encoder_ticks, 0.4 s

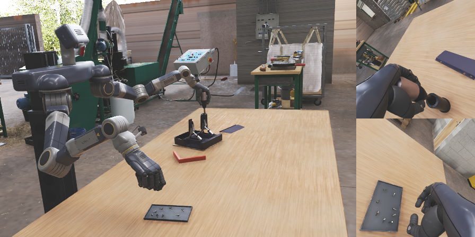R joints 61 57 -46 76 37 -79 9, 563 -486 103, 0 1 -100, 94 -33 -1, 6, tips 18 32 106, 18 62 107, 6 43 73, -10 40 66, -21 39 59. L joints 65 76 -53 55 42 -73 20, 551 638 167, 1 3 -100, -74 -67 -3, 28, tips 16 -26 124, 23 -69 125, 7 -68 124, -10 -43 56, -21 -42 51. Torso joints 482. Base. Camera 913 -1442 580, -24 94 -23, 97 23 -6
2742,2702,1523,2908,2473,1148,2149,6,18,32,106,18,62,107,6,43,73,-10,40,66,-21,39,59,2791,2917,1447,2668,2524,1213,2272,28,16,-26,124,23,-69,125,7,-68,124,-10,-43,56,-21,-42,51,482,0,0,2048

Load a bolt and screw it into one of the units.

2745,2700,1533,2882,2537,1161,2054,0,18,41,103,19,53,104,6,43,68,-10,40,60,-20,40,55,2777,3015,1468,2652,2572,1135,2265,13,17,-44,119,22,-61,124,6,-61,121,-10,-43,56,-21,-41,52,479,0,0,2048
